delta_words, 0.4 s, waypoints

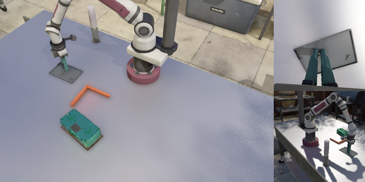R -377 921 923, 0 100 0, 59 0 -81, 6. Camera 936, -1 77 64, 100 1 0

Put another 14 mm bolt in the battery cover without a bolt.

R up 2 tipaway 0 close 3
